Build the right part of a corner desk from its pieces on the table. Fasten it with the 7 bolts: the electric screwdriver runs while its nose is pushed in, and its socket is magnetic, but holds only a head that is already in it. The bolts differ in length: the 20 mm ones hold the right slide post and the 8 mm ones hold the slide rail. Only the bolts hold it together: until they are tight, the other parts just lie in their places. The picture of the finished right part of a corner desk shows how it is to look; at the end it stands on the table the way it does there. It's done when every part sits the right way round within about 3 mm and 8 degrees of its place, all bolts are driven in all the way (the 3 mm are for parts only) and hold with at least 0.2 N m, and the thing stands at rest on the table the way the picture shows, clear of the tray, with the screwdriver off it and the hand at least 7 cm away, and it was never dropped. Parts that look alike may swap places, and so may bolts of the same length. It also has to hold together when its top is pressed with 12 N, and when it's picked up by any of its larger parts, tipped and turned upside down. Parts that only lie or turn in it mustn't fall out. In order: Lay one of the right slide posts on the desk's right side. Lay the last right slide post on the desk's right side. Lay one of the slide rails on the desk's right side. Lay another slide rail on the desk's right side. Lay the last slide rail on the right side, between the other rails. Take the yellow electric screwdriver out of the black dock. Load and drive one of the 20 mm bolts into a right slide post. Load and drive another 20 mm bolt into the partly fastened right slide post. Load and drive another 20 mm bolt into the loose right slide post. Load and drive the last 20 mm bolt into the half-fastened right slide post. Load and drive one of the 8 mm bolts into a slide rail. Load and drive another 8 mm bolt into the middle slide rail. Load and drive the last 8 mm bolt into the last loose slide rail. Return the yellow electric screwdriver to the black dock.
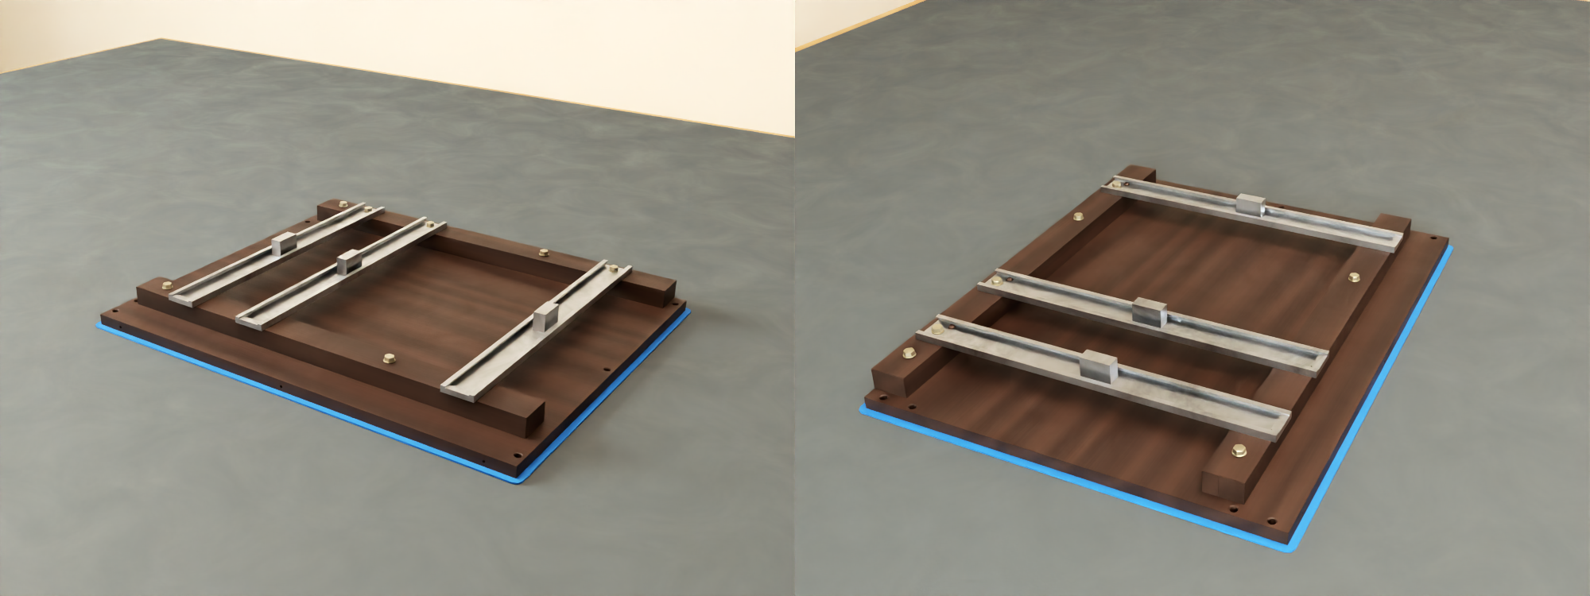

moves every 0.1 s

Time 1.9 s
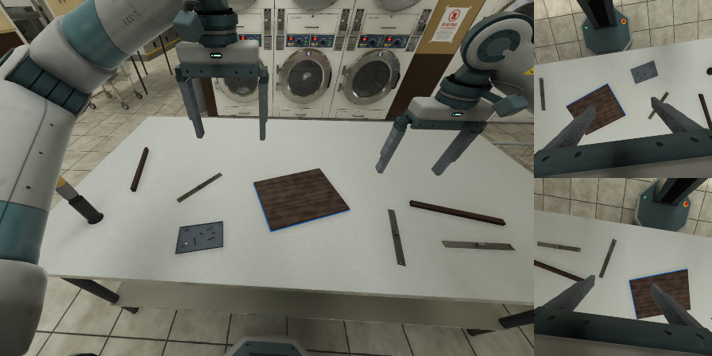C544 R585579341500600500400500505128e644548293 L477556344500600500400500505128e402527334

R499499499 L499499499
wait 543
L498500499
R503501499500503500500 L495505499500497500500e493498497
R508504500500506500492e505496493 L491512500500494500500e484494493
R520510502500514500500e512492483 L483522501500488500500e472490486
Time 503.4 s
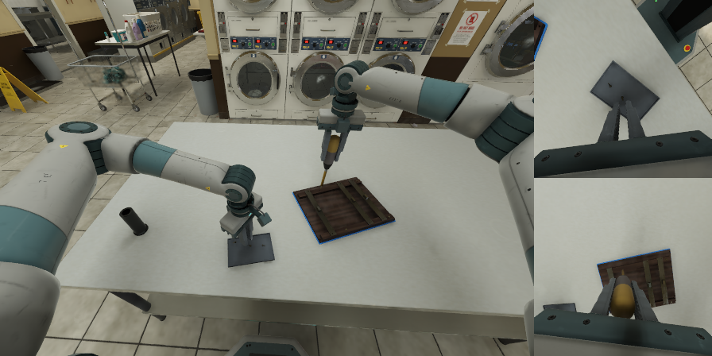C544 R552606386500600500600500494035e610541323 L481646329500600500444500417015e398559334

hold
hold
hold
hold
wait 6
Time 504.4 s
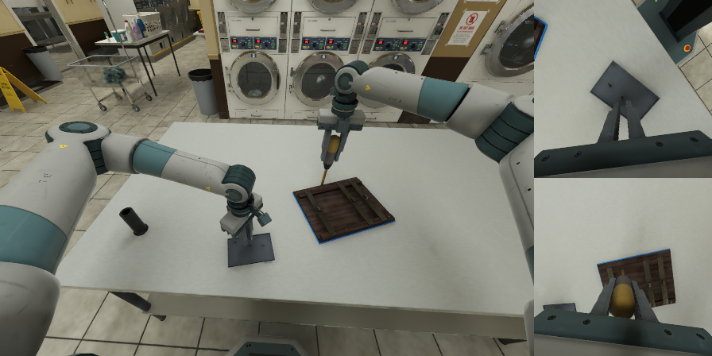C544 R552606386500600500600500494035e610541323 L481646329500600500444500417015e398559334

hold
hold
hold
hold
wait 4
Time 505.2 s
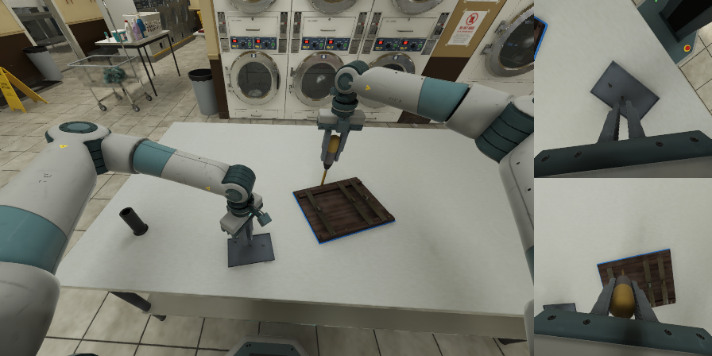C544 R552606386500600500600500494035e610541323 L481646329500600500444500417015e398559334

hold
hold
hold
hold
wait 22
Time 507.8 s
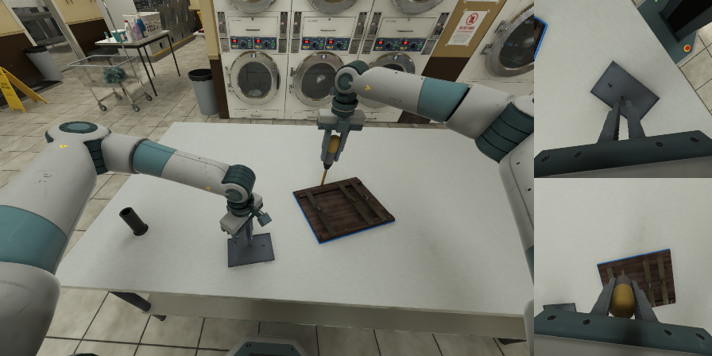C544 R552606386500600500600500494035e610541323 L481646329500600500444500417015e398559334

hold
hold
hold
hold
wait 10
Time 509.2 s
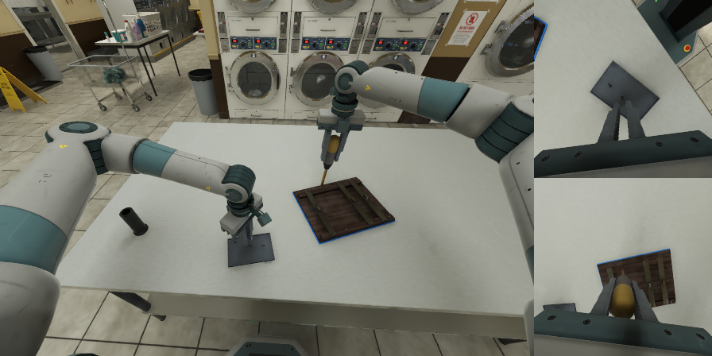C544 R552606386500600500600500494035e610541323 L481646329500600500444500417015e398559334

hold
hold
hold
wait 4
R499498499
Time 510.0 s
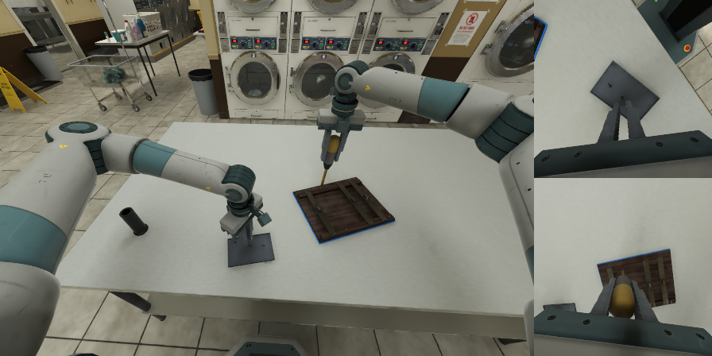C544 R552606386500600500600500494035e610541323 L481646329500600500444500417015e398559334

R499499500
R499501501
R499504501
R498505500
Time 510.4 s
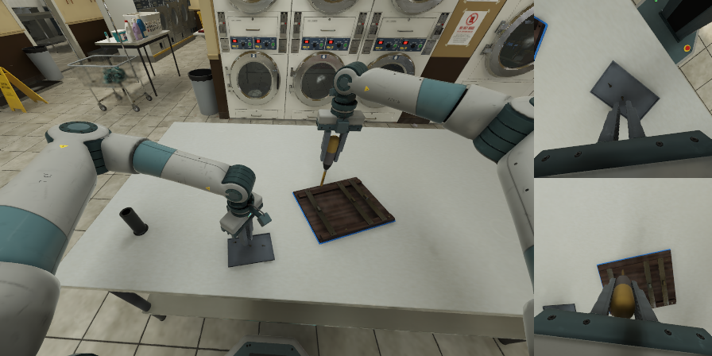C544 R552607386500600500600500494035e609541323 L481646329500600500444500417015e398559334

R498504499
R498502499
R499501498
hold
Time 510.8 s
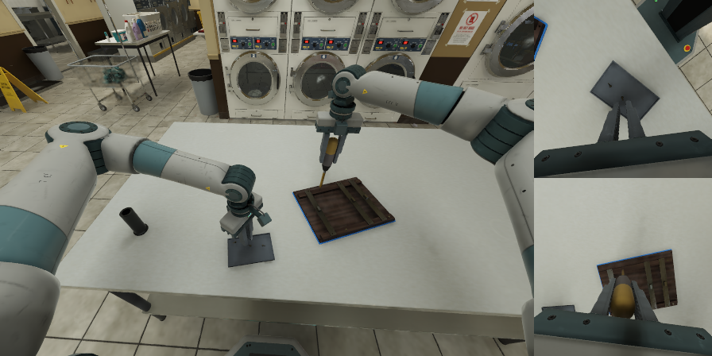C544 R551609386501600500600499494035e609542323 L481646329500600500444500417015e398559334

R500501498
hold
hold
hold
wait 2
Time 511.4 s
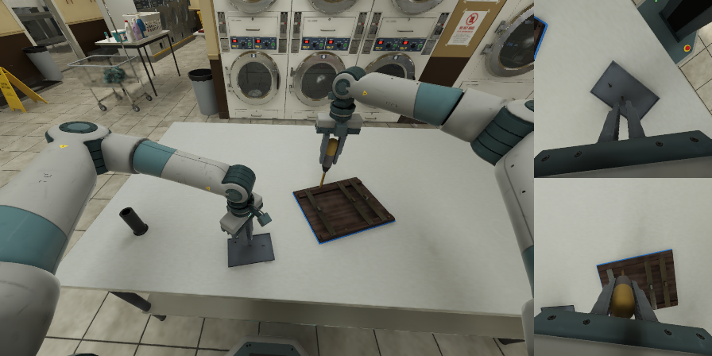C544 R551609386500600500600500494035e609542323 L481646329500600500444500417015e398559334

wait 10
R500500499
R500502499
R500503499
R500502499
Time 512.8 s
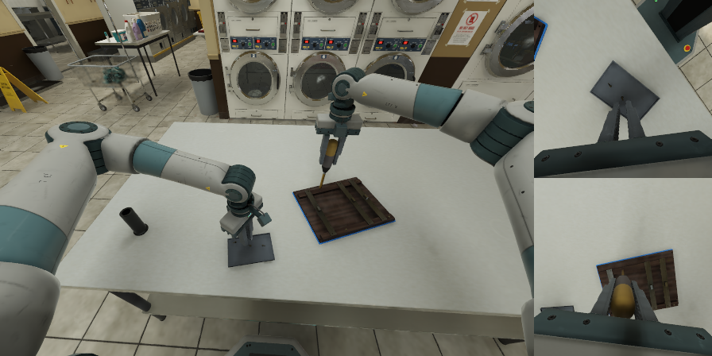C544 R551610386500600500600500494035e609543323 L481646329500600500444500417015e398559334

R500502499
R500502498
R499502498
R499502498
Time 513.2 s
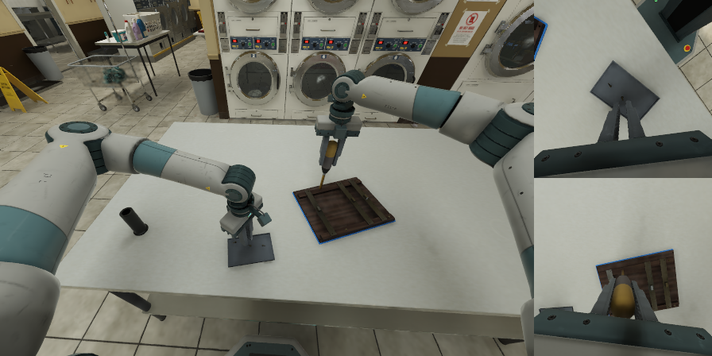C544 R551612386500600500600500494035e609544323 L481646329500600500444500417015e398559334

hold
hold
hold
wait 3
R500499499e498510501
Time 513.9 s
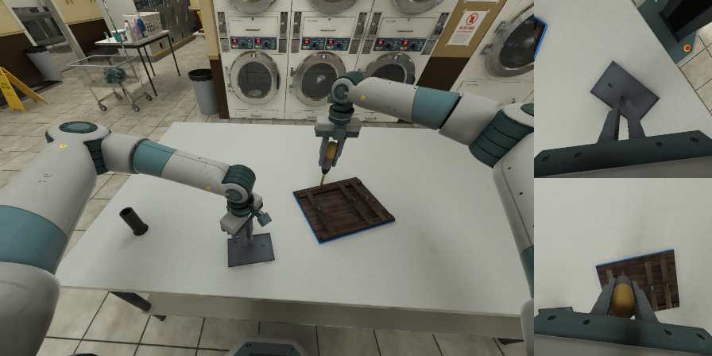C544 R551612386501600500600499494035e609544323 L481646329500600500444500417015e398559334

R500501499
R500502499
R500503499
hold
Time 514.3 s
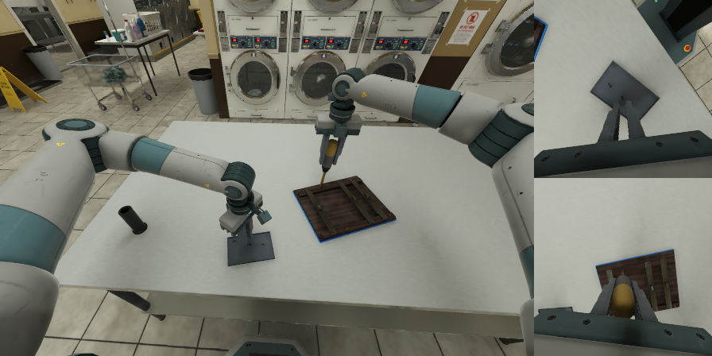C544 R551610386501600500600499494035e609544324 L481644329500600500444500417015e398557335

R500503499
R500503499
R500504499
hold
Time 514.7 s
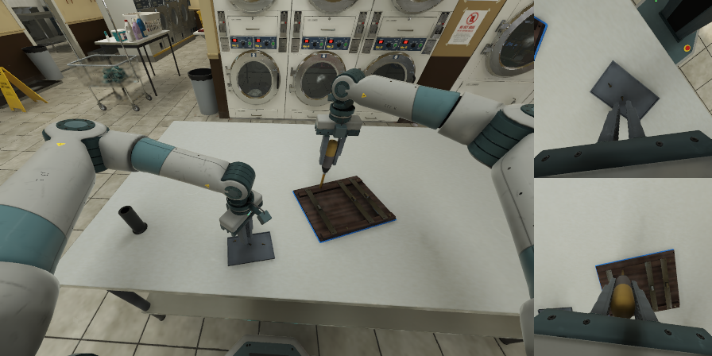C544 R551611386501600500600499494035e609544324 L481644329500600500444500417015e398557335

hold
R500503499
R500504499
hold
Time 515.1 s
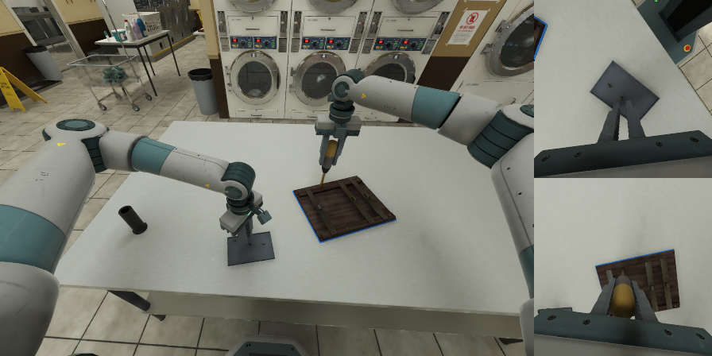C544 R551611386501600500600499494035e609545324 L481644329500600500444500417015e398557335

hold
hold
R500504499
hold
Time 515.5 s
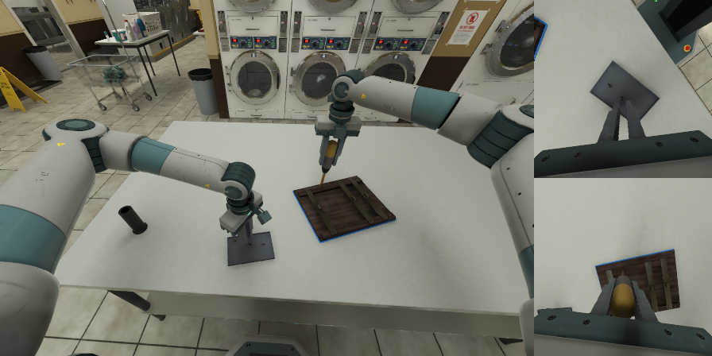C544 R551611386501600500600499494035e609545324 L481644329500600500444500417015e398557335

hold
hold
hold
hold
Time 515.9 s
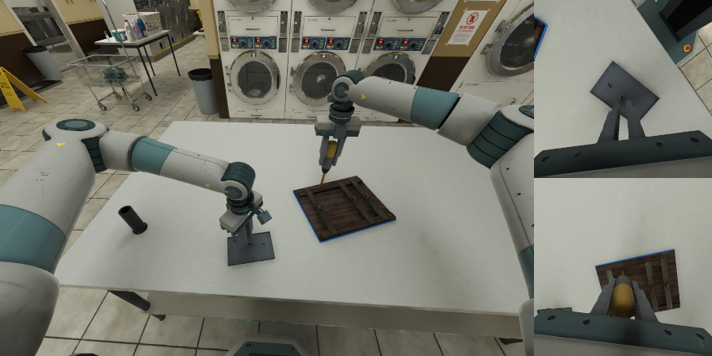C544 R551612386501600500600499494035e609545324 L481644329500600500444500417015e398557335

R500504499
hold
hold
hold
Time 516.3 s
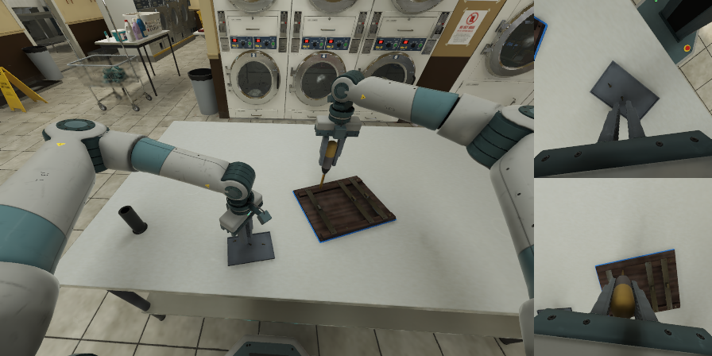C544 R551612386501600500600499494035e609545324 L481644329500600500444500417015e398557335

hold
R500504499
hold
hold
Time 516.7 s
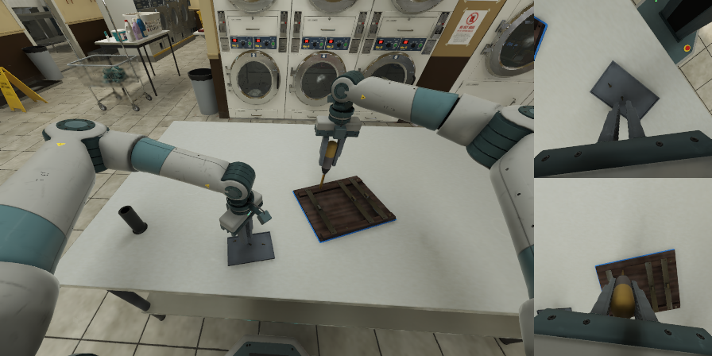C544 R551612386501600500600499494035e609545324 L481644329500600500444500417015e398557335

hold
hold
hold
R500504499
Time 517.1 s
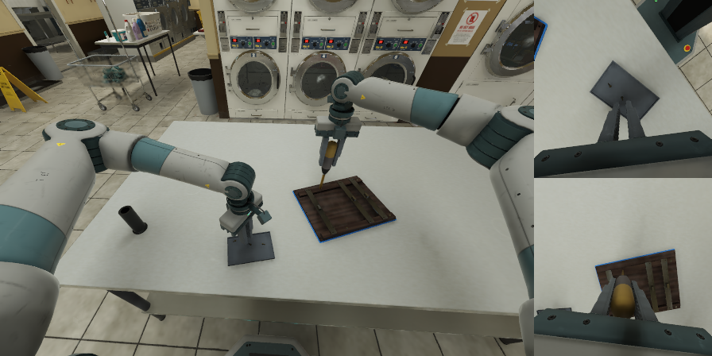C544 R551612386501600500600499494035e609545324 L481644329500600500444500417015e398557335

hold
hold
hold
hold
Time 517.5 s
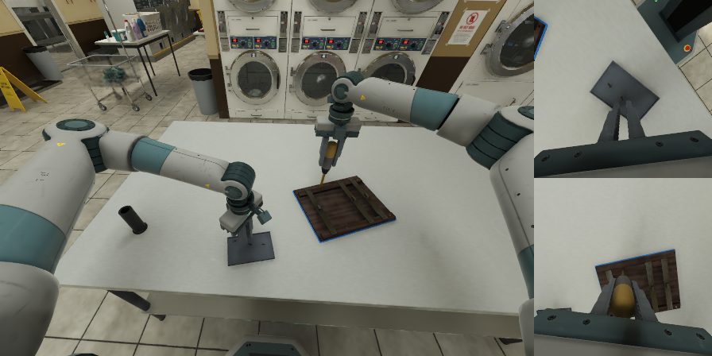C544 R551612386501600500600499494035e609545324 L481644329500600500444500417015e398557335

hold
R500504499
hold
hold
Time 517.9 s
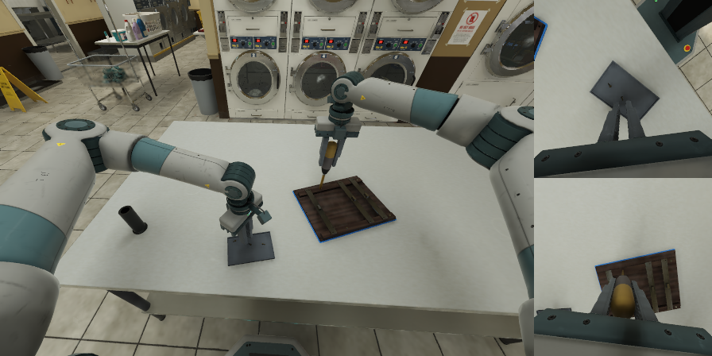C544 R551612386501600500600499494035e609545324 L481644329500600500444500417015e398557335

hold
hold
hold
R500504499 L500501499500499500497
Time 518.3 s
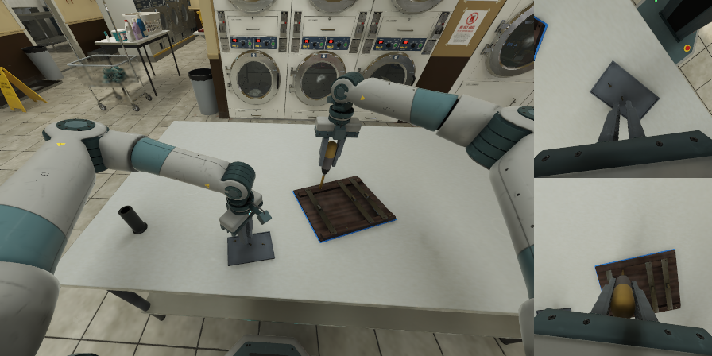C544 R551613386501600500600499494035e609545324 L481644329500600500444500417015e398557335

L500504499500498500500
L500508499500496500497
L500511499500495500500
L500512499500495500500
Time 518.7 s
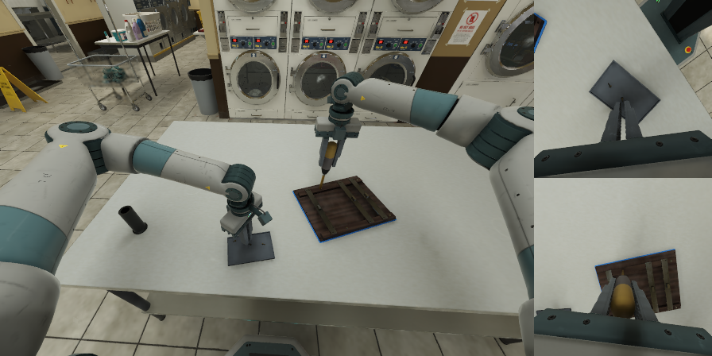C544 R551613386501600500600499494035e609545324 L481646329500600500447500415009e398559335

L499512499500496500500
L499510499
L499507499
L499504499
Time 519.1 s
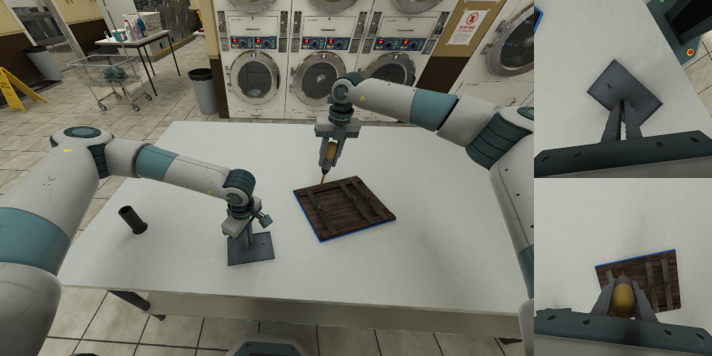C544 R551613386501600500600499495035e609545324 L480650329500600500450500414009e398562334

hold
hold
hold
hold
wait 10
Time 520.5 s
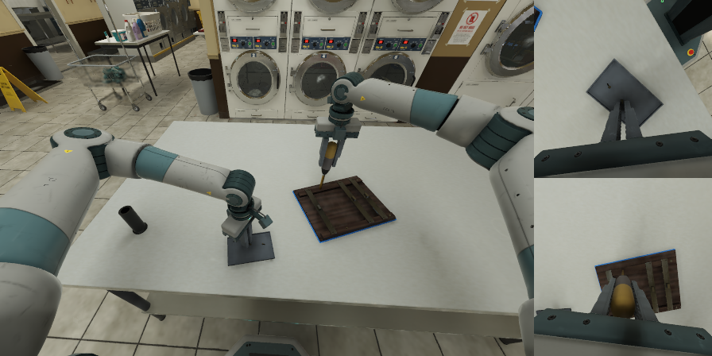C544 R551613387500600500600500494035e609546324 L480650329500600500450500413009e398562334

L500501500500500500491
hold
hold
L500501499
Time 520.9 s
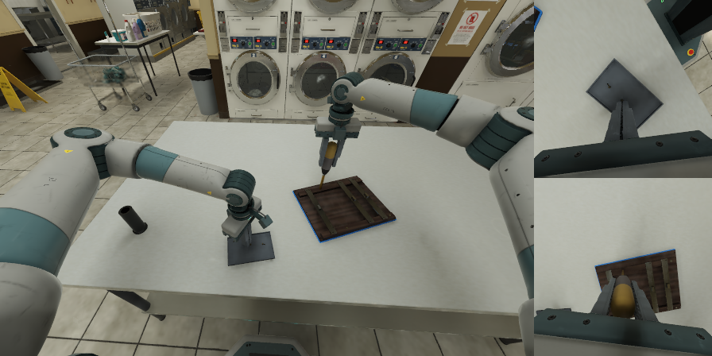C544 R551613387501600500600499494035e609546324 L480650329500600500450500413002e398562334

hold
hold
hold
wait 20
R499503499 L500497499
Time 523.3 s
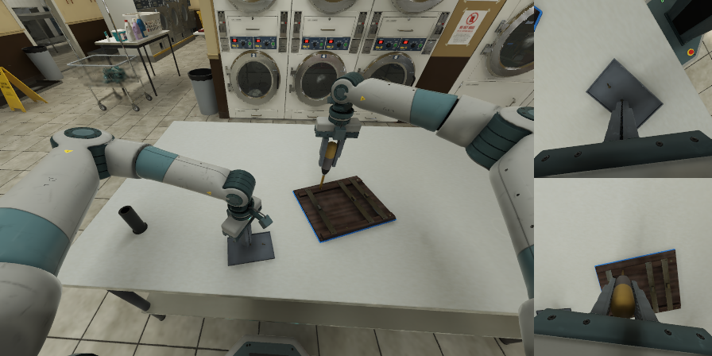C544 R551613387501600500600499494035e609546324 L480650329500600500450500413002e398562334

R499502499 L500493500
R499499499 L500485502499500498500
R500495499 L501479505499499495500
R498488498 L503475512497497490500
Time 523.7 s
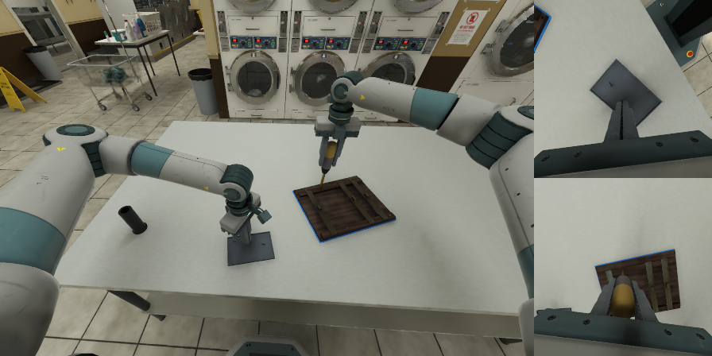C544 R551612386501600500600499494035e609545324 L481646329503600499450500413002e397560334

R496480498 L504475519496496484500
R487469496 L505476527493495477500
R477461494 L505479532492494471500
R464462490 L504482535490493467500
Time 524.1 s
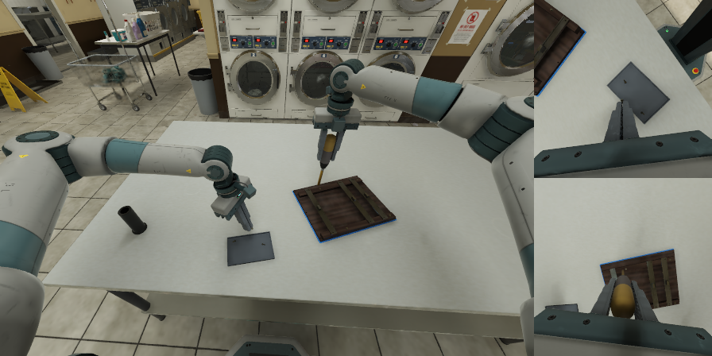C544 R547604385500600500600500494035e607541324 L482638338527596492456505410002e384560327

R454464489 L504484538490492466500e455525466
R445467488 L504484540489492465500
R441467488 L505482541489493466500
R439468487 L505481541488493466500
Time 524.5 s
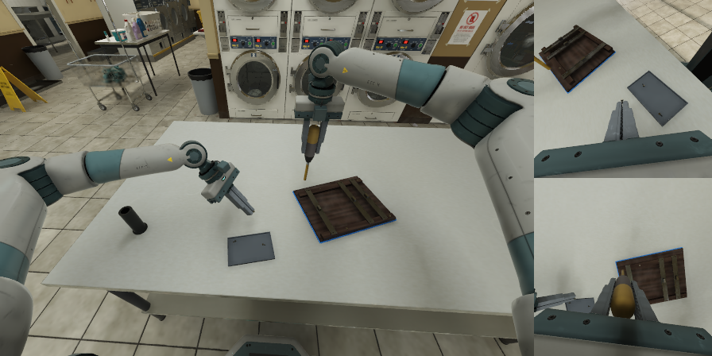C544 R530594382501600500600499494035e598536328 L484634350560578484465507407002e372569317

R438469487 L504480542488494466500
R437470487 L504481542487494466500
R436471486 L504481542486495466500
R437471486 L504481539487495468500
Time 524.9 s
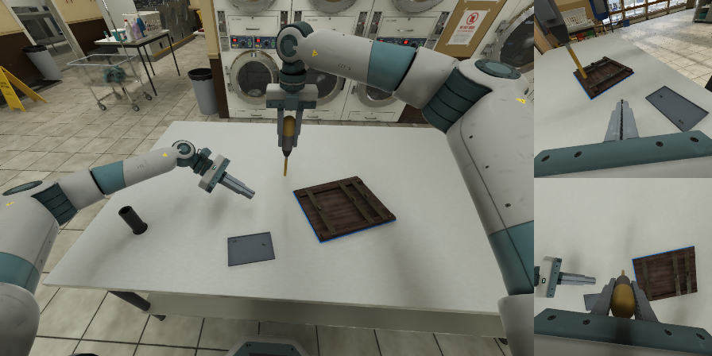C544 R510585378501600500600499494035e583530332 L485628364585548479473505404002e372582313

R439472486500499501500 L504482534488496471500
R443476487 L504485527490497478500
R449479488 L504489519493498484500
R459486490 L503493511496499490500
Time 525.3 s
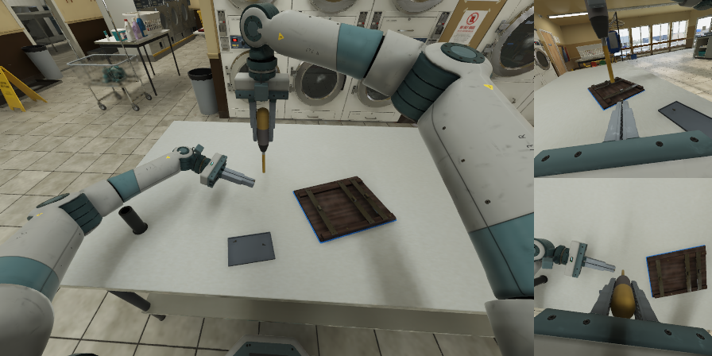C544 R492578374500600500600500495035e567525333 L486623373595524478477500403002e380593314

R469494493
R481501495
R491505497
R497505498
